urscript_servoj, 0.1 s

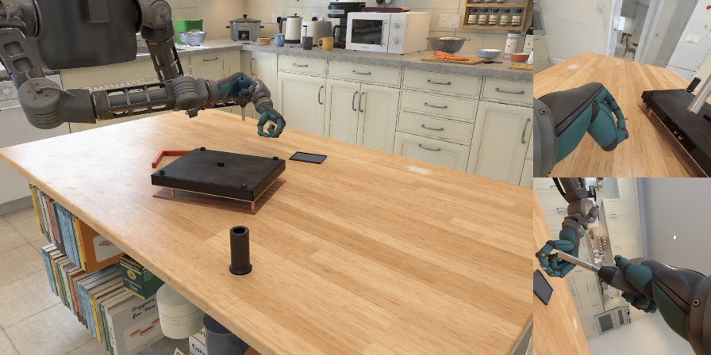R joints 51 10 -71 82 -79 6 87, 563 228 243, 67 59 -45, -29 76 58, 0, tips 65 96 78, 21 33 76, 5 29 62, -11 31 64. L joints -9 15 22 105 61 -61 5, 492 336 83, 20 -69 -70, -97 -25 -4, 0, tips 18 -41 105, 19 -53 107, 6 -45 63, -10 -43 56. Torso joints 362. Base. Camera 1432 -708 521, -62 69 -38, 75 67 -1
servoj([0.8956, 0.1788, -1.2432, 1.4315, -1.3817, 0.1118, 1.5253]) # right
rq_move(255) # right
set_thumb([0.065, 0.096, 0.078]) # right
set_index([0.021, 0.033, 0.076]) # right
set_middle([0.005, 0.029, 0.062]) # right
set_ring([-0.011, 0.031, 0.064]) # right
servoj([-0.1642, 0.2579, 0.3900, 1.8348, 1.0595, -1.0697, 0.0938]) # left
rq_move(255) # left
set_thumb([0.018, -0.041, 0.105]) # left
set_index([0.019, -0.053, 0.107]) # left
set_middle([0.006, -0.045, 0.063]) # left
set_ring([-0.010, -0.043, 0.056]) # left
set_torso([0.362])
set_base([0.000, 0.000, 0.0000])

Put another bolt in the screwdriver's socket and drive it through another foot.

servoj([0.9008, 0.1718, -1.2548, 1.4238, -1.3846, 0.1059, 1.5344]) # right
set_thumb([0.065, 0.096, 0.080]) # right
set_index([0.022, 0.033, 0.071]) # right
set_middle([0.005, 0.032, 0.058]) # right
set_ring([-0.011, 0.033, 0.060]) # right
servoj([-0.2636, 0.2119, 0.3839, 1.9497, 1.0253, -0.9938, 0.2748]) # left
set_thumb([0.018, -0.046, 0.102]) # left
set_index([0.020, -0.049, 0.104]) # left
set_middle([0.006, -0.045, 0.064]) # left
set_torso([0.361])
set_base([0.000, 0.000, -0.0004])
